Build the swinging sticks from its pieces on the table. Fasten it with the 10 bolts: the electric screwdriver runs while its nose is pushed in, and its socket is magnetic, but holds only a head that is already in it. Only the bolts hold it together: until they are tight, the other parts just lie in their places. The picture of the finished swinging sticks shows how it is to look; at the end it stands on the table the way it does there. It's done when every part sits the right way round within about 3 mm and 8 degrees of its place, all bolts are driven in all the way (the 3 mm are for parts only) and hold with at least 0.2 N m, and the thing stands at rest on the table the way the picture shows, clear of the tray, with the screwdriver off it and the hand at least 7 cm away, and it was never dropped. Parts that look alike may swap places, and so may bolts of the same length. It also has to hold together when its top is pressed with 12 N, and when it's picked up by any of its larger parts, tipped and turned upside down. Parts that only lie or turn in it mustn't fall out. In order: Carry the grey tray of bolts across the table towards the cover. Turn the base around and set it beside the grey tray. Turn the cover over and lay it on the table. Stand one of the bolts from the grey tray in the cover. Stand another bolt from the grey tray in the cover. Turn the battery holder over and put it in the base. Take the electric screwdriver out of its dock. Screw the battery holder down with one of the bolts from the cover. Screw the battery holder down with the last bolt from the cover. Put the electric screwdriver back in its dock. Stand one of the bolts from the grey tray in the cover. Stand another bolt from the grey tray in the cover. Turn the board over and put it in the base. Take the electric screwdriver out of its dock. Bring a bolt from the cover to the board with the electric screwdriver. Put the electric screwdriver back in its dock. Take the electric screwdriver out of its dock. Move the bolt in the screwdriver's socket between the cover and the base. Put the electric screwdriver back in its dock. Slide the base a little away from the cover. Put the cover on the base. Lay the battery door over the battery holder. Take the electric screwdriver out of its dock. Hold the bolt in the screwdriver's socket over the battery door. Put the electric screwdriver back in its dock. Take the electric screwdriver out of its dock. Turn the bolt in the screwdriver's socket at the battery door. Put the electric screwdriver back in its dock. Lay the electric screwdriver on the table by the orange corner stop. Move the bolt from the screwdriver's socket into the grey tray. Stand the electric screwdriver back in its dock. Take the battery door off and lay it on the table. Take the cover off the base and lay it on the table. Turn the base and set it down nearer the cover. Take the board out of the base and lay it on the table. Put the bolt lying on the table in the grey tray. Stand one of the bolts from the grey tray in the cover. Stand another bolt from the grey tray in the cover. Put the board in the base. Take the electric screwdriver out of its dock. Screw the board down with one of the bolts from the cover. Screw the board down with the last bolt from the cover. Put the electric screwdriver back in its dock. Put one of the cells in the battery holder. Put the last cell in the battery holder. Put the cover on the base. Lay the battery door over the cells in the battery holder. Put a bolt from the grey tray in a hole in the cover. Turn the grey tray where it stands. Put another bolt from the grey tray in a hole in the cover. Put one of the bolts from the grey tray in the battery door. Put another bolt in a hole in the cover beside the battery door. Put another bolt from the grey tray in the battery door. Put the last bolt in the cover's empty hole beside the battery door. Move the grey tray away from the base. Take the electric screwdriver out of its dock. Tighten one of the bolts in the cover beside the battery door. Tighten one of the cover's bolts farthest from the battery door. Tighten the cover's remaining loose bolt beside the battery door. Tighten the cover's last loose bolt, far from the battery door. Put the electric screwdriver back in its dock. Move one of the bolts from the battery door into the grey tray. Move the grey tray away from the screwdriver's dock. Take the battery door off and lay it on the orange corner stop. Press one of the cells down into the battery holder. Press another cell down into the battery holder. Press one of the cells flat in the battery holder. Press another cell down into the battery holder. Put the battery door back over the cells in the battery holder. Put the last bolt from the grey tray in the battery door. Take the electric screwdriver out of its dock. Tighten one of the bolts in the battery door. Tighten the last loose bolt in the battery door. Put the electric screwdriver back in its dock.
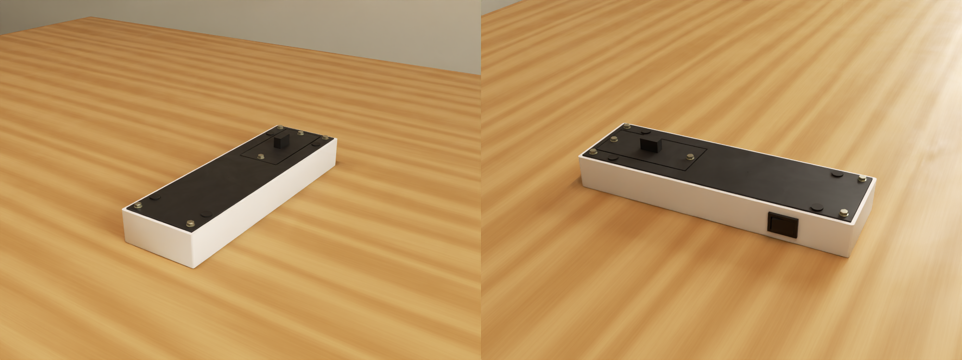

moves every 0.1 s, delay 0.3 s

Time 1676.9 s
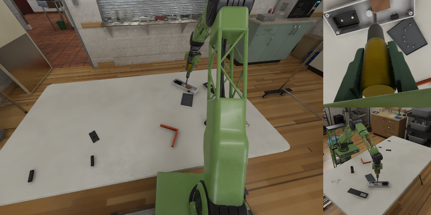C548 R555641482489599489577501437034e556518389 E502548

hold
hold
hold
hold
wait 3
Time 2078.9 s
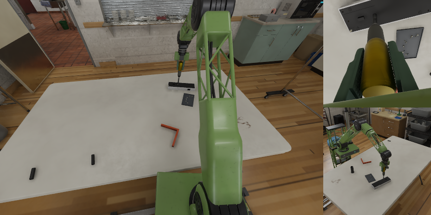C548 R537641485498599484599500490034e543522393 E502548

hold
hold
hold
hold
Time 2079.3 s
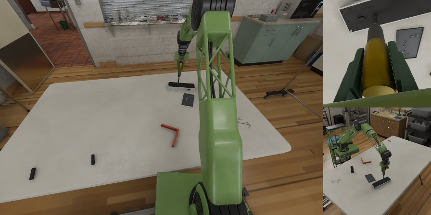C548 R537641485498599484599500490034e543522393 E502548

hold
hold
hold
hold
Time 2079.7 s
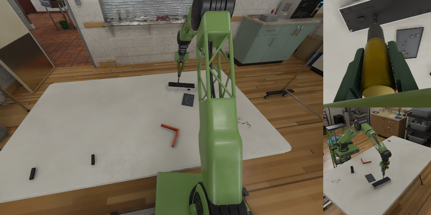C548 R537641485498599484599500490034e543522393 E502548

hold
hold
hold
hold
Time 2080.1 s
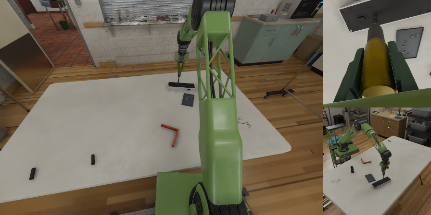C548 R537641485498599484599500490034e543522393 E502548

hold
hold
hold
hold
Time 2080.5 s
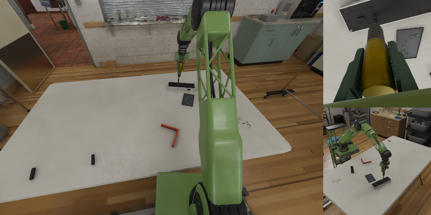C548 R537641485498599484599500490034e543522393 E502548

hold
hold
hold
hold
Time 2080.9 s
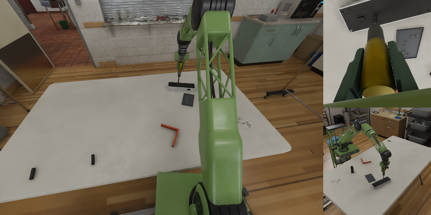C548 R537641485498599484599500490034e543522393 E502548

hold
hold
hold
hold
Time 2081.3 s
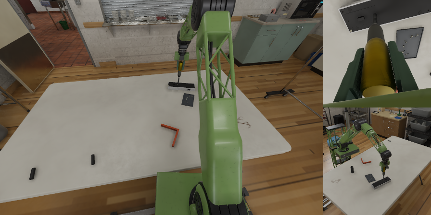C548 R537641485498599484599500490034e543522393 E502548

hold
hold
hold
hold
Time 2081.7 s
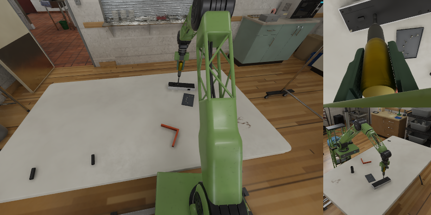C548 R537641485498599484599500490034e543522393 E502548

hold
hold
hold
hold
